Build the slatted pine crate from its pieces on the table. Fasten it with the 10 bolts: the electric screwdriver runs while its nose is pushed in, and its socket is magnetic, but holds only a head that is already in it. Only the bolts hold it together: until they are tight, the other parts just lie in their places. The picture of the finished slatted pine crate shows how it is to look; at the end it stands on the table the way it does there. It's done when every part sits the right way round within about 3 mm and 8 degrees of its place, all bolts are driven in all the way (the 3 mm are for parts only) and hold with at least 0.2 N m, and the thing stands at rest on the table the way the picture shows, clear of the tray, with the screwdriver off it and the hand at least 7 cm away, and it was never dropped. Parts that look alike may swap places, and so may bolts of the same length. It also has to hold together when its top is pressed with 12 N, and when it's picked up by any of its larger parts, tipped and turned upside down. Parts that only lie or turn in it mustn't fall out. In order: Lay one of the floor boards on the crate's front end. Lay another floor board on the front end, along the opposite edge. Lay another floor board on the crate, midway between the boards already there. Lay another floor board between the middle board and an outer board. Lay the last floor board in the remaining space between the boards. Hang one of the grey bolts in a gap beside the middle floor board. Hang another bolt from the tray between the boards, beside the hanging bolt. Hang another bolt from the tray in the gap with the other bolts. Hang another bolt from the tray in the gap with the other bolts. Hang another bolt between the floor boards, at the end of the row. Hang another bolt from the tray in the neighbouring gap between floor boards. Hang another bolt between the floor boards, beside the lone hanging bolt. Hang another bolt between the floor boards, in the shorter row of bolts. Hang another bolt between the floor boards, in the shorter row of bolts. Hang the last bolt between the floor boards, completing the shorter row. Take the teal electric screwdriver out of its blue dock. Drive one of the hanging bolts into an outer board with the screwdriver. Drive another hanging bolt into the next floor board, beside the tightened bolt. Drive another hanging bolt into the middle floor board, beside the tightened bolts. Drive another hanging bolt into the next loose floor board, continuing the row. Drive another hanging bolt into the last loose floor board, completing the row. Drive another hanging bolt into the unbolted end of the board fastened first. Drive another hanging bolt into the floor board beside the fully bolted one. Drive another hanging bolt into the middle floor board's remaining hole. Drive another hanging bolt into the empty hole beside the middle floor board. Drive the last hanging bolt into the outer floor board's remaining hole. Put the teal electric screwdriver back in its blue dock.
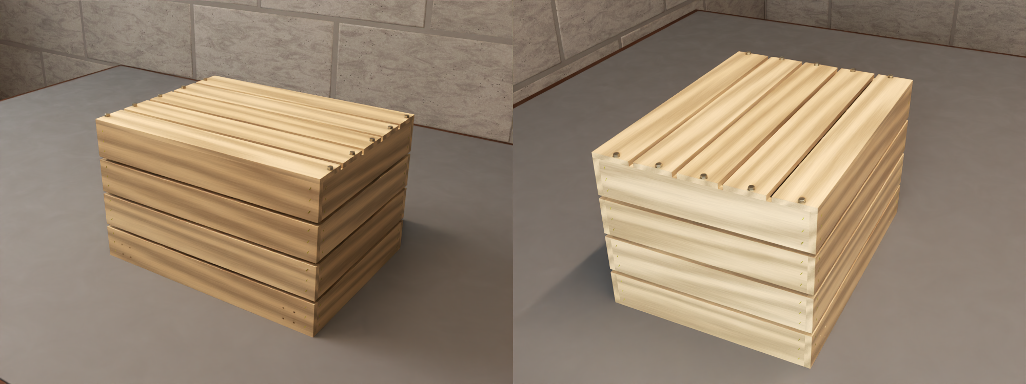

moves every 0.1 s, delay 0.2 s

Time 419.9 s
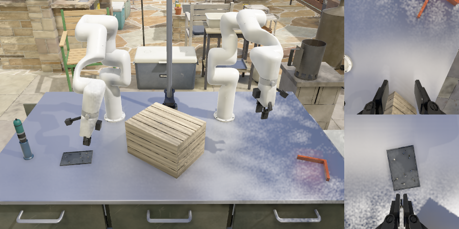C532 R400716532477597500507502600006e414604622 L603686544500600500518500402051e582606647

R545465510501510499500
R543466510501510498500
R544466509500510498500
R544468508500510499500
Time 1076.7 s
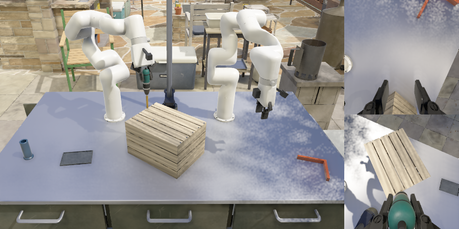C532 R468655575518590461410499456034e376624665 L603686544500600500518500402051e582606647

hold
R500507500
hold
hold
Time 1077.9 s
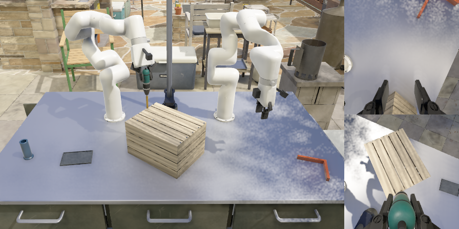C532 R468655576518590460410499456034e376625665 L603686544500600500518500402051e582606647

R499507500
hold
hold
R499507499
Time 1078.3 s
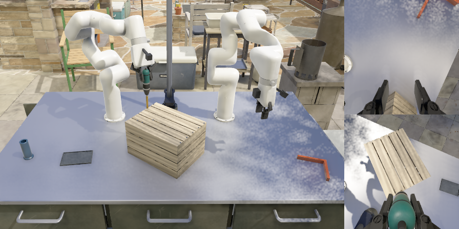C532 R468656575518590460410499456034e376624665 L603686544500600500518500402051e582606647

R499508499
hold
R500507500
hold
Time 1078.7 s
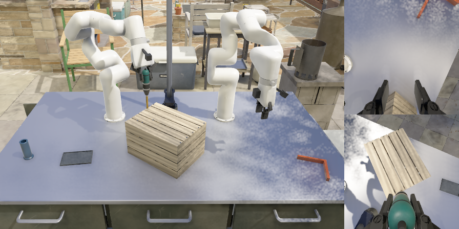C532 R468656575519590461410499456034e376625665 L603686544500600500518500402051e582606647

R500507501
hold
R500507500
hold
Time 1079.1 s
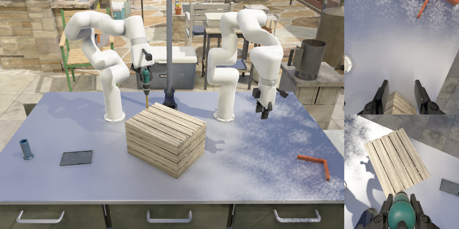C532 R468656575518590460410499456034e376625665 L603686544500600500518500402051e582606647

R500508500
hold
R500507500
hold
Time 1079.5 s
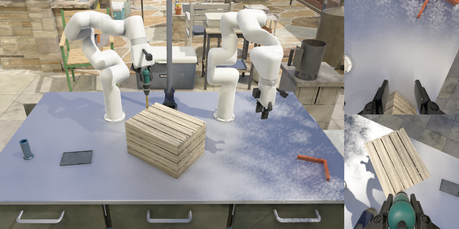C532 R468656575519590461411499455034e376625665 L603686544500600500518500402051e582606647

hold
hold
hold
R499508500
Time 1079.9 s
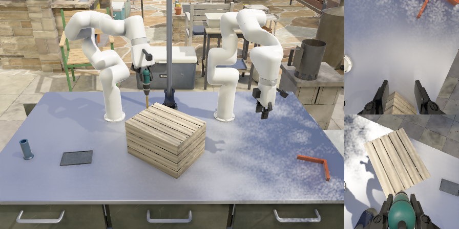C532 R468656575518590460410499456034e376624665 L603686544500600500518500402051e582606647

hold
R499504500
R499500500
R500498500
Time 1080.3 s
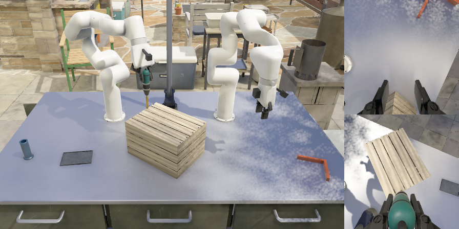C532 R468656575518590460410499456034e376625665 L603686544500600500518500402051e582606647

R500499500
R500498500
R500496500
R500495500
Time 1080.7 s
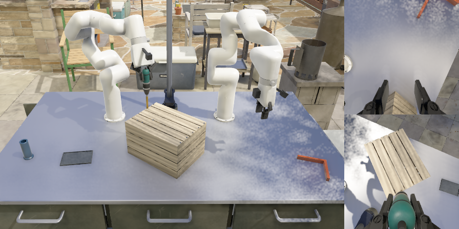C532 R468655575518590461410499456034e376624665 L603686544500600500518500402051e582606647

R500494500
R500491500
R500493500
R500492500
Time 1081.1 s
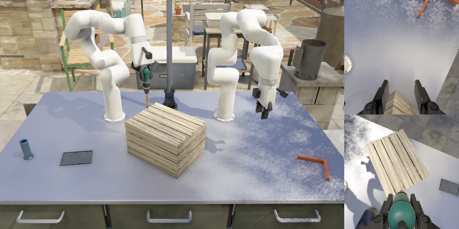C532 R468653575518590461410499456034e376624665 L603686544500600500518500402051e582606647

R500488499
R498483491500502500500e509494500
R495479481500505500500
R491479469500506500500
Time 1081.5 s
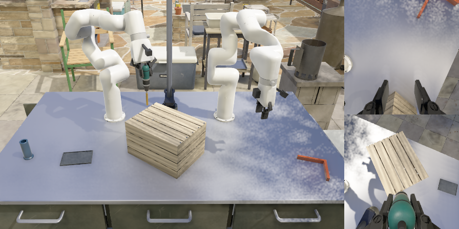C532 R468649575518590461410499456034e377623664 L603686544500600500518500402051e582606647

R487486459500507500500
R485495455500507500500
R486499455499507500500
R488508466499506500500
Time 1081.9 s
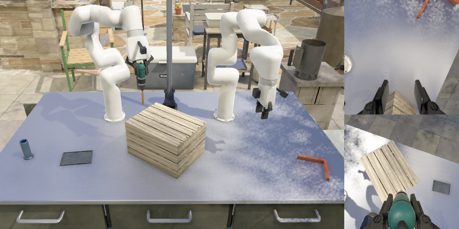C532 R463642560514591460406499465034e384617661 L603686544500600500518500402051e582606647

R490514477499506499500
R494514490
R497509497
R499504501
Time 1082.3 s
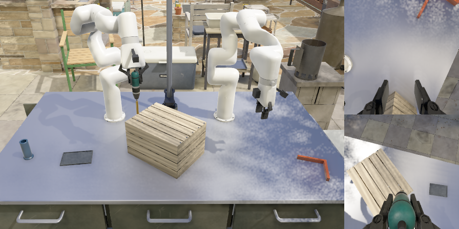C532 R458646546511590458404500474034e389613656 L603686544500600500518500402051e582606647

R500501501
hold
hold
hold
hold
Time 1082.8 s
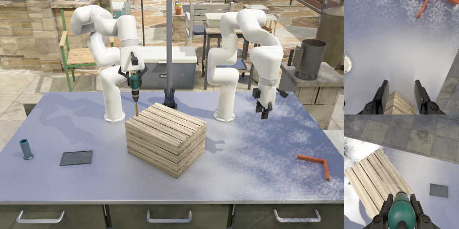C532 R458649546511590458404500474034e389613657 L603686544500600500518500402051e582606647

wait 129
R501501502499500501500
R503505507497500503500
R505509510495500504500
R506511509494500504500
R505510507495500504500
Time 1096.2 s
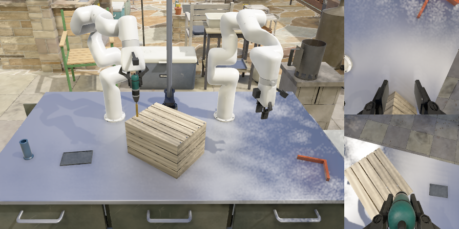C532 R459650548509590456404497474034e389614658 L603686544500600500518500402051e582606647

R503506505497500503500
R501503503
R500502501
R500501500
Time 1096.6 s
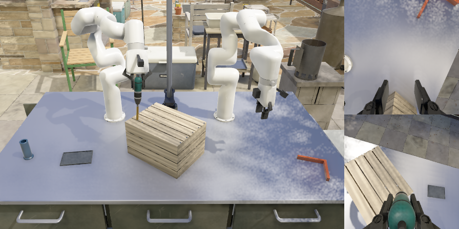C532 R461654551504587450404490474034e389615661 L603686544500600500518500402051e582606647

R500501500
hold
hold
hold
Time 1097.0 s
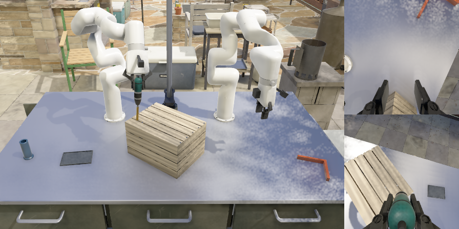C532 R461655551504587450404490474034e388615661 L603686544500600500518500402051e582606647

hold
hold
hold
hold
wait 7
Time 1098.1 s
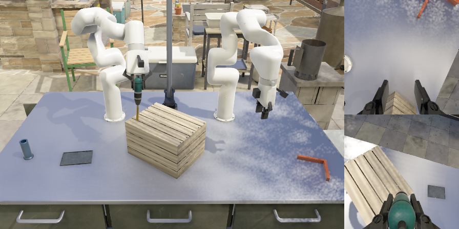C532 R461655551504586450404490474034e388615661 L603686544500600500518500402051e582606647

hold
hold
hold
hold
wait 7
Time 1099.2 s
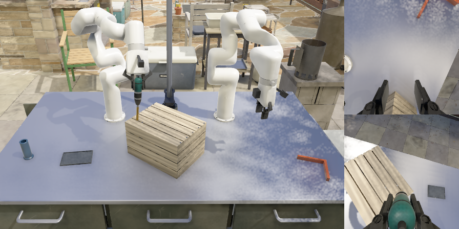C532 R461655551504586450404490474034e388615661 L603686544500600500518500402051e582606647

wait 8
R500501499
hold
R500501499
R500502499
hold
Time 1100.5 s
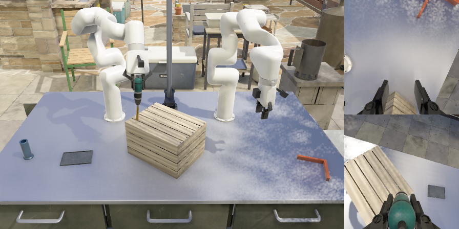C532 R461655551504587450404490474034e388615661 L603686544500600500518500402051e582606647

R501503501499500500500
R502505502497500501500
R503506503497500502500
R502506503497500502500
R502505504497500502500
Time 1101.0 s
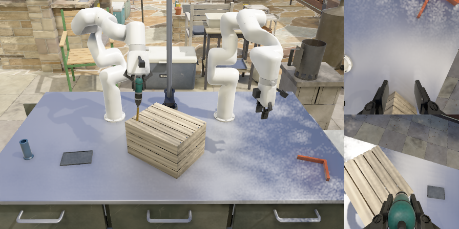C532 R462656551503585448404488474034e388616662 L603686544500600500518500402051e582606647

R502505505497500503500
R502505505497500504500
R503505505497500503500
R503505504496501503500
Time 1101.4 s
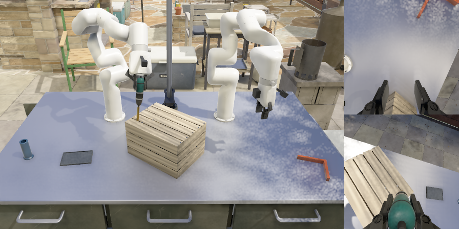C532 R463656553501583444405484475034e388617663 L603686544500600500518500402051e582606647

R503505504496500503500
R502505504497500503500
R502506504497500504500
R500504502499501503500
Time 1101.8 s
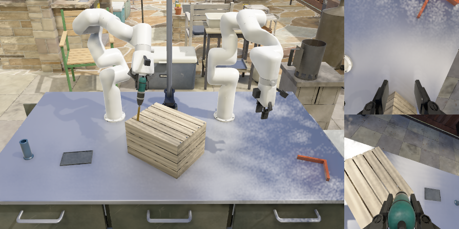C532 R465657556498579439405479476034e389618665 L603686544500600500518500402051e582606647

R497500497503501499500
R493496492507501496500
R491494489509500495500
R491493488510500494500
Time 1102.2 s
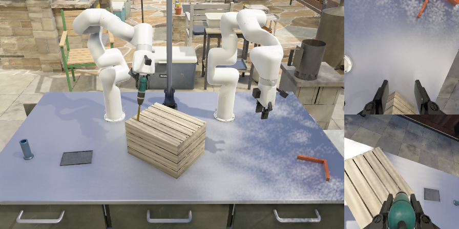C532 R465656555498580440405479476034e389618666 L603686544500600500518500402051e582606647

R491491487509500493500
R491489487509500493500
R489489485509500493500
R492489489506500494500
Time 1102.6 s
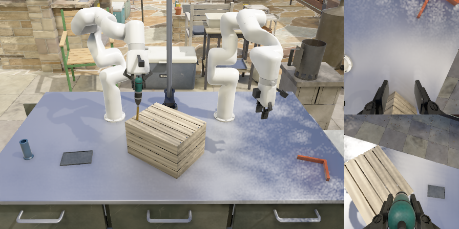C532 R461654550505587452404491474034e388615661 L603686544500600500518500402051e582606647

R497487495502500497500
R500483505500500500500
R502481516e499504507
R505484527499499500500
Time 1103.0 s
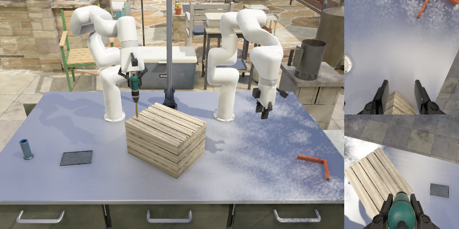C532 R458649547511590459404500474034e388613657 L603686544500600500518500402051e582606647

R506493535500498500500
R506504534
R504511527500498500500
R502513518
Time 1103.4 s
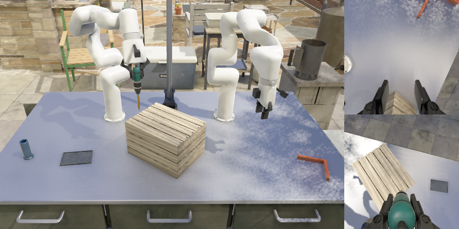C532 R460645559512590458404500472034e385617661 L603686544500600500518500402051e582606647

R500509507
R500505502
hold
hold
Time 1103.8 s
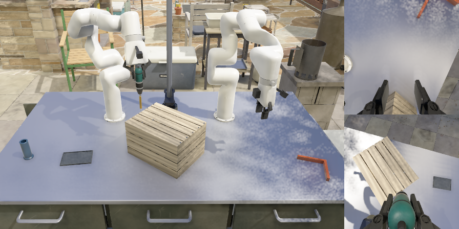C532 R461650565512590459404500470034e381621665 L603686544500600500518500402051e582606647

hold
hold
hold
hold
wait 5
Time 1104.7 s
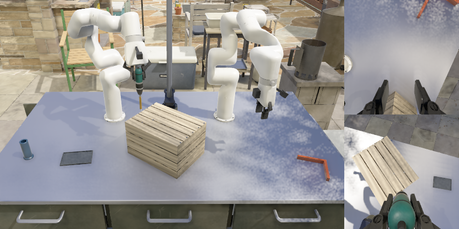C532 R461650565512590459404500470034e381621665 L603686544500600500518500402051e582606647

hold
hold
hold
hold
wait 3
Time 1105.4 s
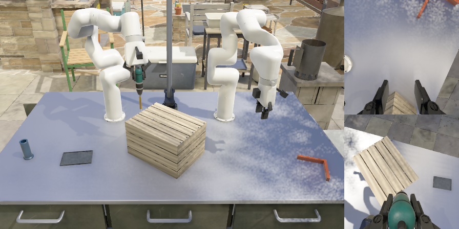C532 R461650565512590459404500470034e381621665 L603686544500600500518500402051e582606647

hold
hold
hold
hold
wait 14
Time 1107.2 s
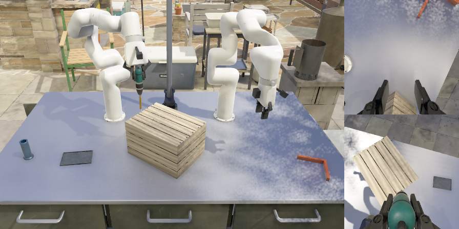C532 R461650565512590459404500470034e381621665 L603686544500600500518500402051e582606647

hold
hold
hold
hold
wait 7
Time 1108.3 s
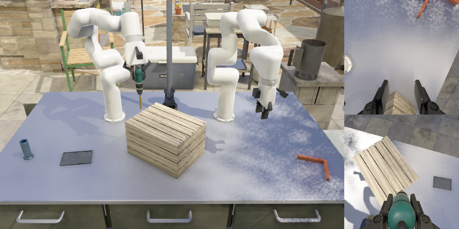C532 R461650565512590459404500470034e381621665 L603686544500600500518500402051e582606647

hold
hold
hold
hold
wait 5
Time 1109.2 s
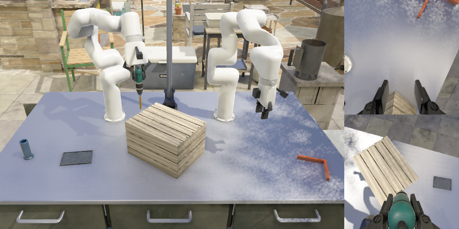C532 R461650565512590459404500470034e381621665 L603686544500600500518500402051e582606647

hold
hold
hold
hold
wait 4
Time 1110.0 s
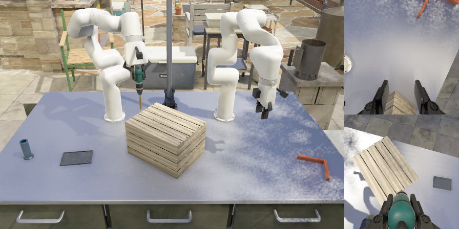C532 R461650565512590459404500470034e381621665 L603686544500600500518500402051e582606647

hold
hold
hold
hold
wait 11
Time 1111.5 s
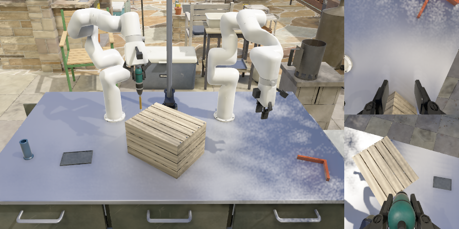C532 R461650565512590459404500470034e381621665 L603686544500600500518500402051e582606647

hold
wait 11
R500500501
R500502502
R500504502
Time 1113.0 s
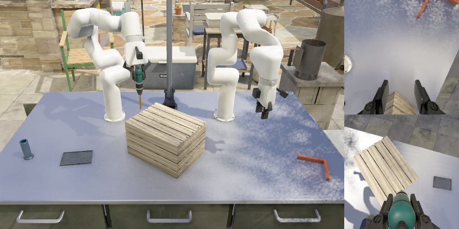C532 R461650565512590459404500470034e381621665 L603686544500600500518500402051e582606647

R500503501
R500502500
R500501500
R500502500
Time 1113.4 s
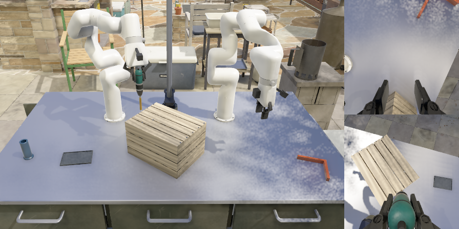C532 R461651566512590459404500470034e381622666 L603686544500600500518500402051e582606647

R500500499
hold
R501499500
R501499502
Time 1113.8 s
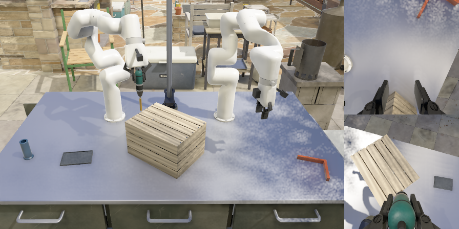C532 R461652566512590459404500470034e381622666 L603686544500600500518500402051e582606647

R500499502
R499499501
R498500499
R499500499
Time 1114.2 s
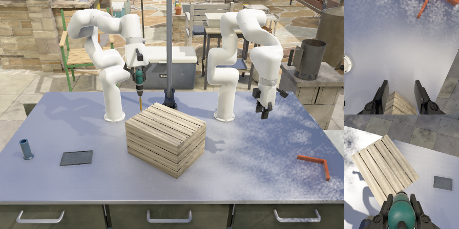C532 R461652566512590458404499470034e381622666 L603686544500600500518500402051e582606647

R501500500
hold
hold
hold
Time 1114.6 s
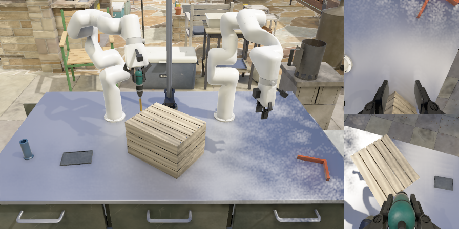C532 R461653566512590459404500470034e381622666 L603686544500600500518500402051e582606647

hold
hold
hold
hold
R500500500
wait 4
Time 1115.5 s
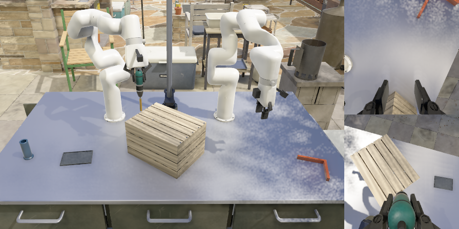C532 R461653566512590459404500470034e381622666 L603686544500600500518500402051e582606647

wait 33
R500500500
R500502501
R500504501
R500505500
R500507500
R500509500
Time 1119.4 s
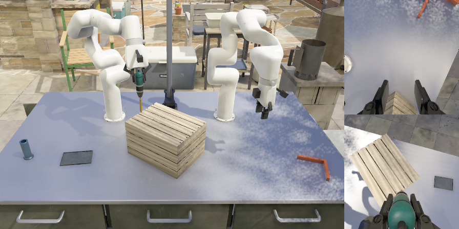C532 R461654566512590458404499470034e380622666 L603686544500600500518500402051e582606647

hold
R500507500
hold
R500507500
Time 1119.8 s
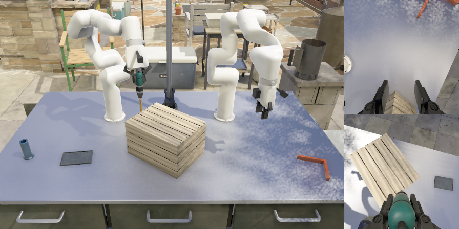C532 R461655566512590458404499470034e380622666 L603686544500600500518500402051e582606647

hold
hold
hold
R499507500
